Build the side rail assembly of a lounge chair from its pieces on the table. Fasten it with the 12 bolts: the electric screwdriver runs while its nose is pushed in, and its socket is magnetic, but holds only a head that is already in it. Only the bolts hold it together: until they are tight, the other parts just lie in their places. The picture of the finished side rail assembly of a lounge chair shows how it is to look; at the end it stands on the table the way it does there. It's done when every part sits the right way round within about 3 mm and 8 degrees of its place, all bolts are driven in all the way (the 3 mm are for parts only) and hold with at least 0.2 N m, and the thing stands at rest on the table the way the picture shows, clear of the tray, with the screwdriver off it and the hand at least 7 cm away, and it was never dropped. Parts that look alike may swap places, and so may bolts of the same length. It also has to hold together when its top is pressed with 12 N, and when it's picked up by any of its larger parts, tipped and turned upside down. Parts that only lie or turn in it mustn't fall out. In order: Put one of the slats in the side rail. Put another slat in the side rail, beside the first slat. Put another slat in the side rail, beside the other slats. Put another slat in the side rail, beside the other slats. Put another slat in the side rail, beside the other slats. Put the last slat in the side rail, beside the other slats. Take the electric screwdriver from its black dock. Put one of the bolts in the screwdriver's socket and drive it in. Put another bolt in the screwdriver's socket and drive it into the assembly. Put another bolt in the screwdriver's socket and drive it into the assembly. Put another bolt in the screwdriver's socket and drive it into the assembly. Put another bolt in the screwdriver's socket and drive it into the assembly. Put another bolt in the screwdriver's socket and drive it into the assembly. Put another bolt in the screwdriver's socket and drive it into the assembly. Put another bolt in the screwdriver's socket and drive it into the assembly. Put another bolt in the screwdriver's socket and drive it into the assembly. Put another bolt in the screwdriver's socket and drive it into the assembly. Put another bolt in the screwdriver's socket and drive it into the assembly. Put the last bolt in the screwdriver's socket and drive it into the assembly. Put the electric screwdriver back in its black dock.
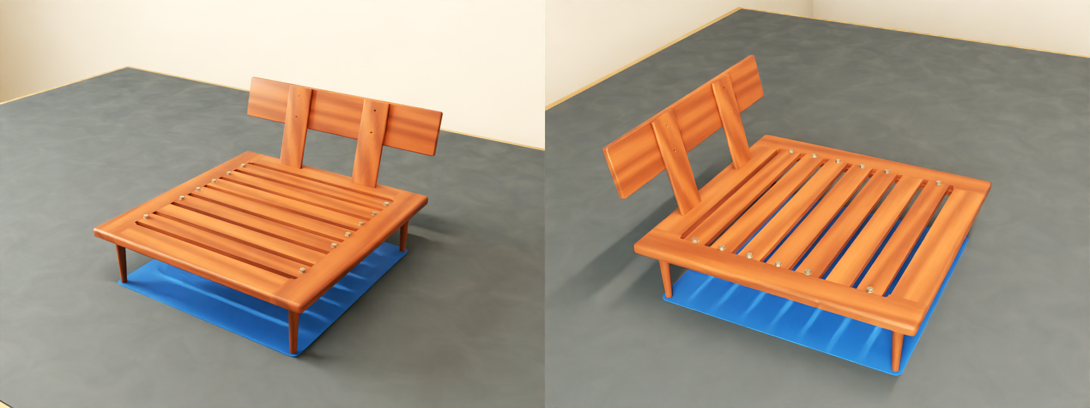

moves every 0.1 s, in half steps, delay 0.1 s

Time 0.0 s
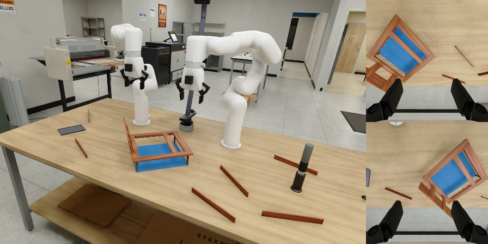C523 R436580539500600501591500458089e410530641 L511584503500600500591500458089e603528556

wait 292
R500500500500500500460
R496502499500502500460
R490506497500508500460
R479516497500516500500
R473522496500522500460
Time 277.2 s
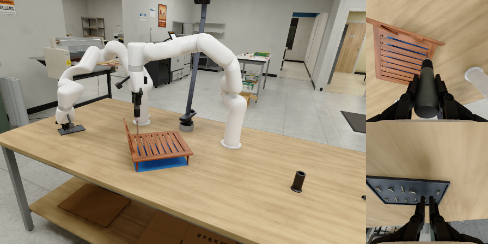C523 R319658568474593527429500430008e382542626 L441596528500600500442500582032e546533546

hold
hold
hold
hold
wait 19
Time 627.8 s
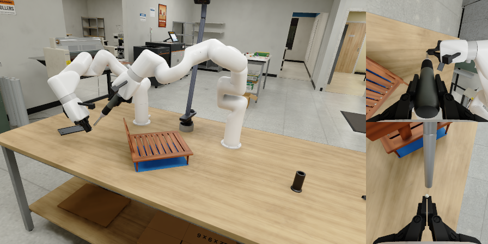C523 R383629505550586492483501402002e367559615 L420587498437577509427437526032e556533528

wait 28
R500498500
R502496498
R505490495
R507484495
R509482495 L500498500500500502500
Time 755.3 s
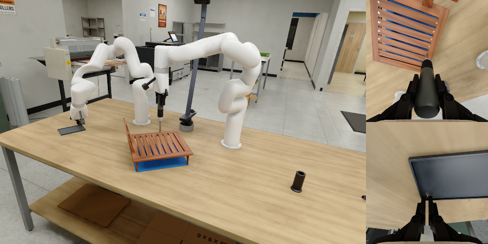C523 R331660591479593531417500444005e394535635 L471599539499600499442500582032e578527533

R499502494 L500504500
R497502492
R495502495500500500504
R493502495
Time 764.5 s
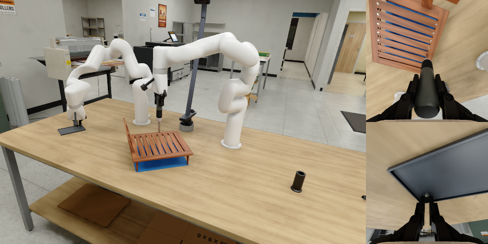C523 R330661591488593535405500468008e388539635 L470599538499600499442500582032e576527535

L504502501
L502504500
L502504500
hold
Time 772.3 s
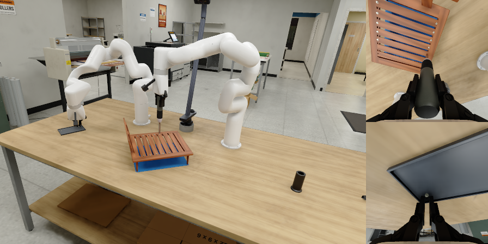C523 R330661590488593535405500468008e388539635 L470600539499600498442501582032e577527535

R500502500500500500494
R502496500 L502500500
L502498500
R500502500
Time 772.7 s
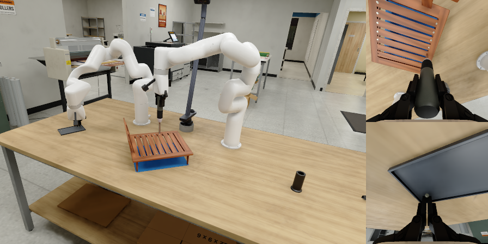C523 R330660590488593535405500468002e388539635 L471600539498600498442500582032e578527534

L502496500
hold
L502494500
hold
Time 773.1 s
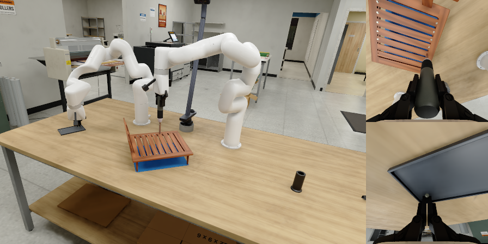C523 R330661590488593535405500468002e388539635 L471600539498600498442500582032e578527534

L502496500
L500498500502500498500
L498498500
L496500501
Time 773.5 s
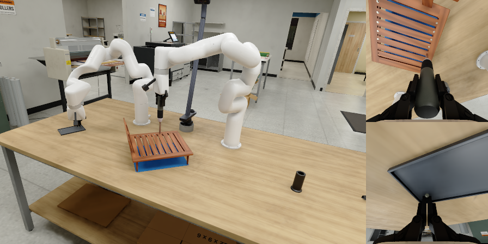C523 R330661590488593535405500468002e388539635 L471600538499600499442500582032e578527534

L498500498
L498502498
hold
L500500500
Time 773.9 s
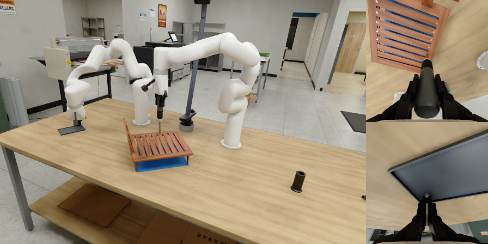C523 R330661590488593535405500468002e388539635 L470600538499600499442500582032e577527534

L504500501
L504500501
L501500504
L499500504
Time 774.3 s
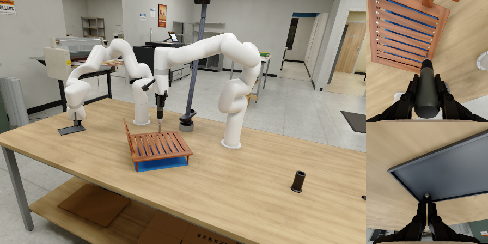C523 R330661590488593535405500468002e388539635 L471600538498600499442500582032e578527534

L496500503
L496500499
L497500496
L499500496
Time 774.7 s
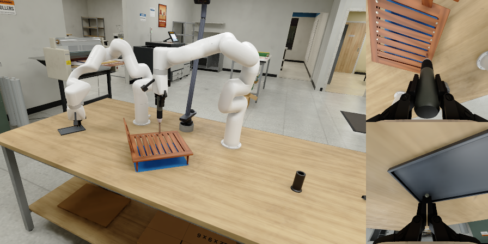C523 R330661590488593535405500468002e388539635 L470600539500600499442501582032e576527536

L503500496
L504500497
L504500501
L503500506
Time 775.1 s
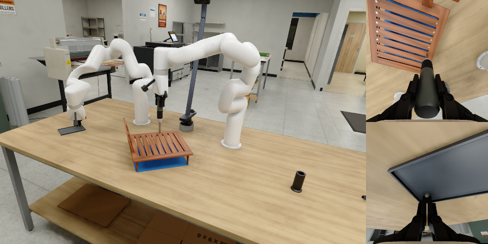C523 R330661590488593535405500468002e388539635 L470600538499600500442500582032e577527534

hold
L501500504
L498500502
L498500500
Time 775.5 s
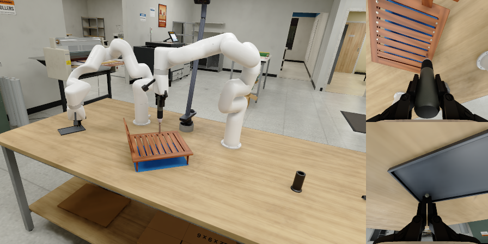C523 R330661590488593535405500468002e388539635 L471600539499600499442500582032e578527534

hold
L502502498
hold
hold
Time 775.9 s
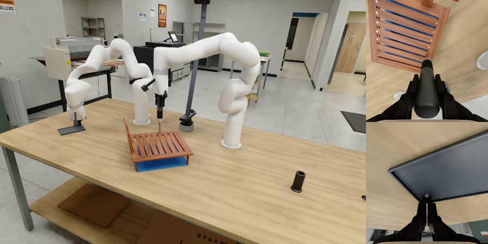C523 R330661590488593535405500468002e388539635 L470600539499600499442500582032e577527534

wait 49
L500502502
hold
hold
L500498500
L500496500
L498494500
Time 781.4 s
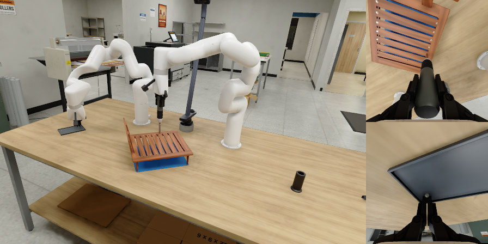C523 R330661590488593535405500468002e388539635 L471600539499600499442500582032e577527534

L498496500
L498498500
L500500498
L500502500
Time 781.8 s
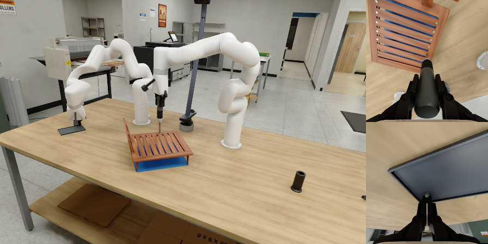C523 R330661590488593535405500468002e388539635 L470600539499600499442500582032e577527535

L498502500
L498500500
L497500496
L499500494
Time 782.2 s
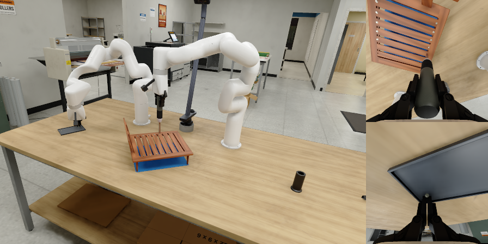C523 R330661590488593535405500468002e388539635 L470600539499600499442500582032e576527535

L503500496
L506498499
L504498501
L501498504
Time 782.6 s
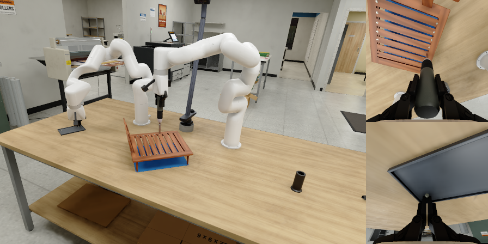C523 R330661590488593535405500468002e388539635 L471600538499600500442500582032e577527534

L499498506
L497498504
L496498503
L496498501
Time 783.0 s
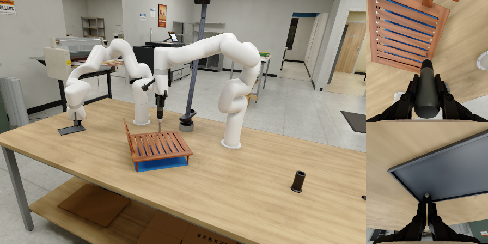C523 R330661590488593535405500468002e388539635 L470600539499600499442500582032e577527534

L498498498
L499498496
L501498496
L502498498
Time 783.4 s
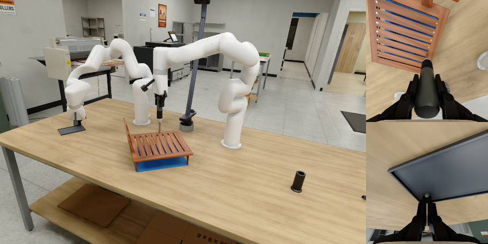C523 R330661590488593535405500468002e388539635 L470600538499600499442501582032e576527535

L502500502
L501500504
L500500502
hold
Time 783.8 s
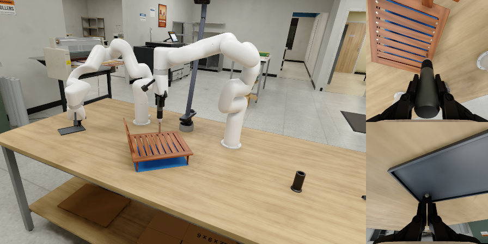C523 R330661590488593535405500468002e388539635 L470600538499600499442500582032e577527534

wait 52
R498498500 L500502502
R498494500 L500504502
R498490500e511492492 L500506502
R500482500 L502508500
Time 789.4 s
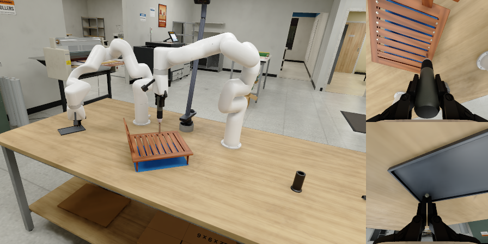C523 R330660590488593535405500468002e389539635 L470601539499600499442501582032e577527534

R504476499 L502510500
R504470497500498500500 L502510500
R507468489498496498500
R511468480494492497500 L500510502
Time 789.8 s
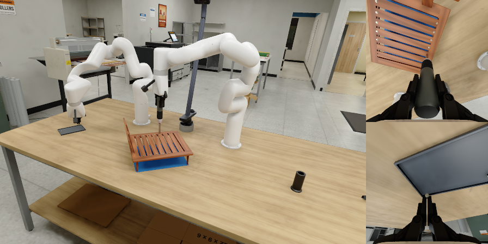C523 R330655590488593535405500468002e393535634 L470601538499600499442500582032e577527534

R518470469491490495500
R524472456489486493500 L502510502
R529474444485480492500
R534482439483478490500
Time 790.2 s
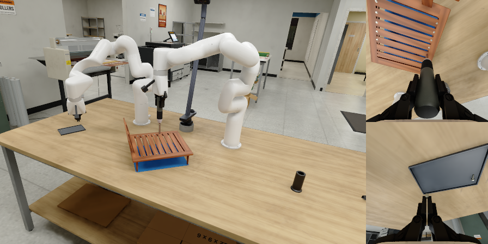C523 R334648583488595528408500460002e400532633 L470601539499600499442501582032e576527535

R533488433481476490500
R537490428480474489500
R539490426480472487500 L502510502
R542488420482472484500
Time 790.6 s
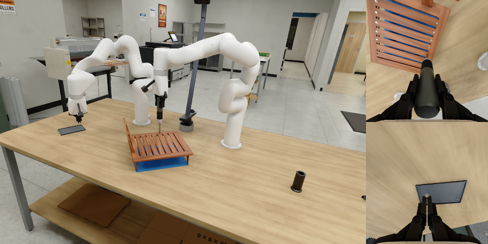C523 R341645569491599513417500444002e400533637 L470602539499600499442501582032e577527535

R540486422482474484500
R540486422482474484500
R542486424483472482500 L502510500
R546486423485472482500
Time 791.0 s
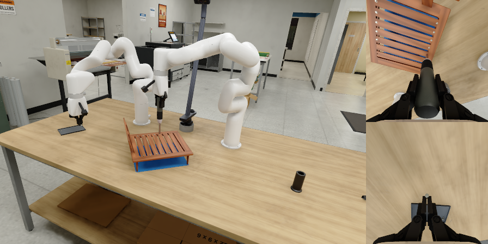C523 R350642552502600499430500428002e392537640 L470602539499600498442501582032e577527535

R547488425485474482500 L502508500
R547490427487474480500 L502508502
R543490430489474479500
R545488427489474479500
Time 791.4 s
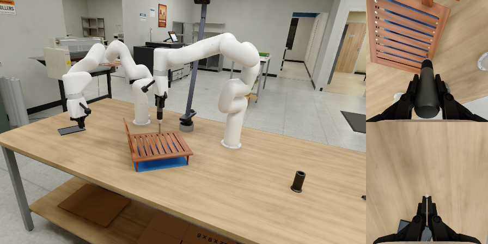C523 R361640536517598490447501415002e382545637 L470602539499600499442501582032e577527535

R547486427489474481500
R545482431489474481500
R545480431491474479500 L502510502
R538480438493478481500
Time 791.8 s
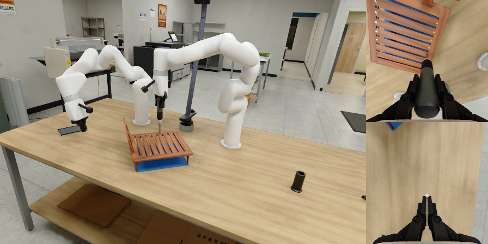C523 R371636520534593488465500406002e372553629 L470602539499600498442501582032e577527535

R537480447496480482500
R531480460498486488500 L502508500
R526480468499488492500
R519482479499492494500
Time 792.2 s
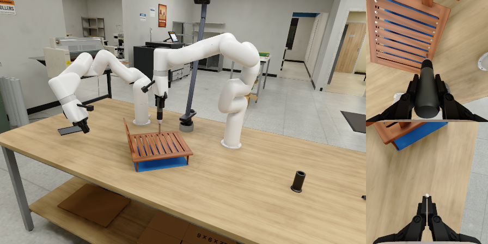C523 R379632508547588491480501402002e367560619 L470602539499600498442501582032e577527535

R515488488
R509492493
R505492495
hold
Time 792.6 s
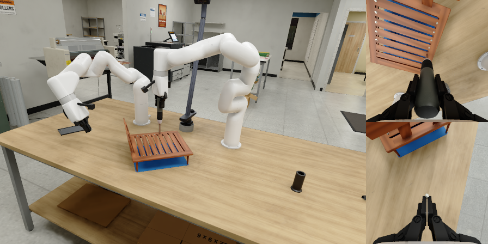C523 R382629505550586492483501401002e366561615 L470602539499600499442501582032e577527535

L502510500
R500500500
L502510502
L502510502
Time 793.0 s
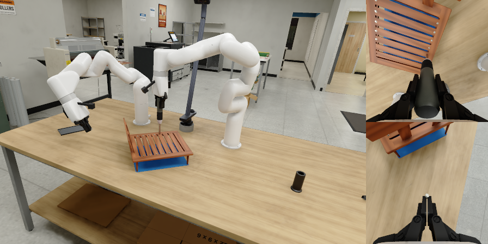C523 R383628505550586492483501401002e367560615 L470602538499600499442500581032e577527535

hold
hold
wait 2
L504510501
hold
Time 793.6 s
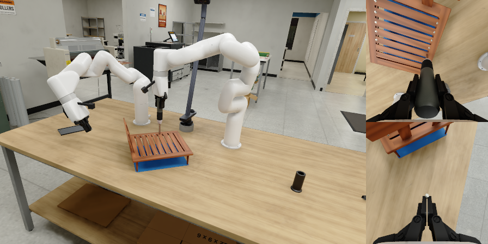C523 R383628505550586492483501401002e367560615 L470603538499600499442501582032e577527535

L504508499
hold
hold
hold
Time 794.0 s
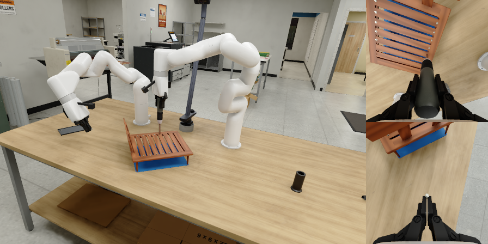C523 R383628505550586492483501401002e367560615 L470602538499600499442500582032e577527534

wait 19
L502508502
L500506502
L500502502
L502496500
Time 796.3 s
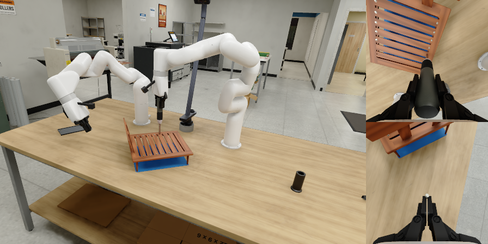C523 R383628505550586492483501401002e367560615 L470602538499600499442501582032e577527534

L502490500
L502482500
L497464496502498500500
L490450489504496501500e499498506
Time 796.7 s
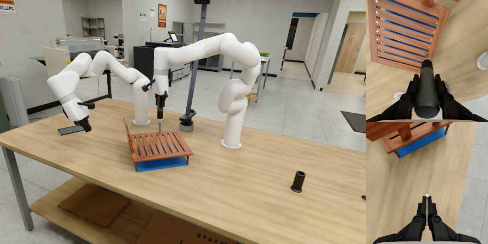C523 R383628505550586492483501401002e367560615 L471600538499600499442500582032e577527533

L479446479505492505500
L466446470507490509500
L456442459510486513500
L449440450514482514500
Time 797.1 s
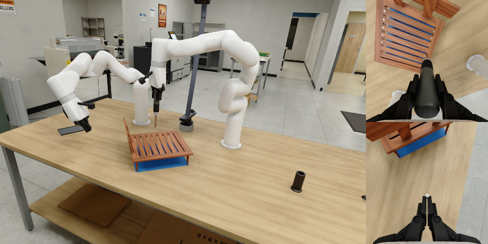C523 R383628505550586492483501401002e367560615 L465588533494600504437493578032e576527535

L446446445515478518500
L444452445515476522500
L444458443513474522500e482506486
L440456441513474524500
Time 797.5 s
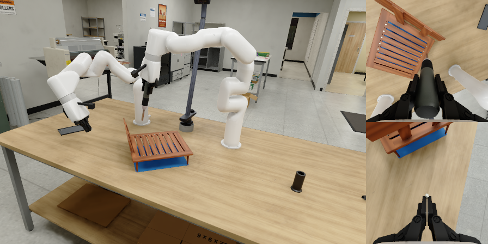C523 R383628505550586492483501401002e367560615 L454577522479597513427476564032e570526541

L439456439513474524500
L438454444512474527500
L437460450510474527500
L439478450509476525500
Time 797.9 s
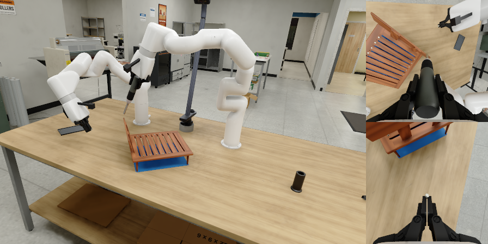C523 R383628505550586492483501401002e367560615 L441568510459590515423457547032e567529531

L443502453507478523500
L450522460507480521500
L456538476504486518500
L461552483502488514500
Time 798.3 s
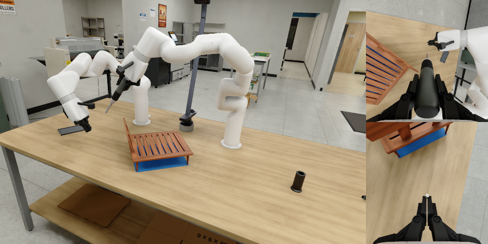C523 R383628505550586492483501401002e367560615 L429569500444582512424443532032e565532524

L467560492501490510500
L472558500501494508500
L478550503501496506500
L484536504
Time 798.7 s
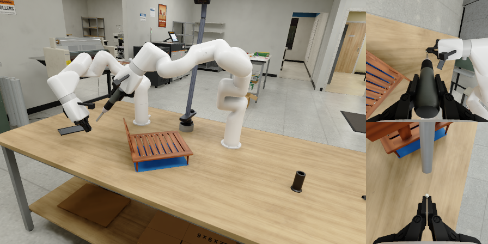C523 R383628505550586492483501401002e367560615 L422582498438578510426438527032e562535521

L489524506
L490516503
L494508501500500502500
hold
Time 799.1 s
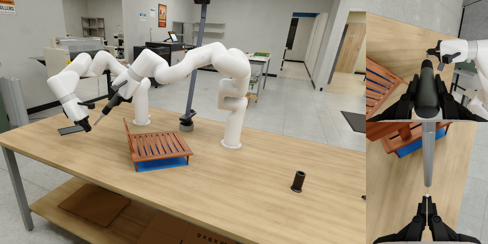C523 R383628505550586492483501401002e367560615 L420587498437577509426437526032e559536519

hold
hold
hold
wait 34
R502496500
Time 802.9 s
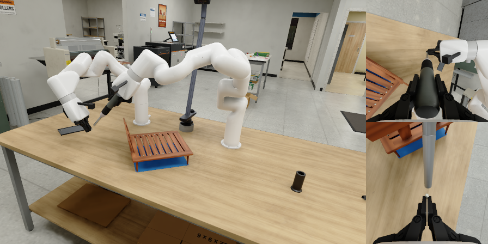C523 R383628505550586492483501401002e367560615 L420587498437577509427437526032e559536519

R504490497
R508484497
R510482497
R510484499
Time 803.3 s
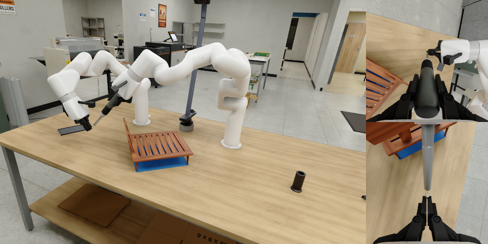C523 R384626504550586492483501401002e367560615 L420587498437577509427437526032e559536519

R508488499
R506492499
R504492499
R504494497
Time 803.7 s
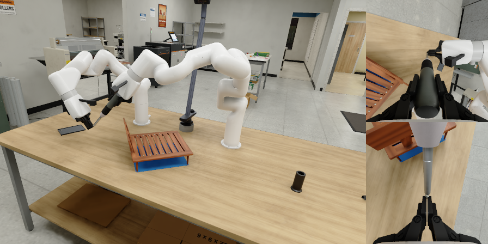C523 R385624504550586492483501401002e368559615 L420587498437577509427437526032e559536519

R502494498
R504496497
hold
R504500499
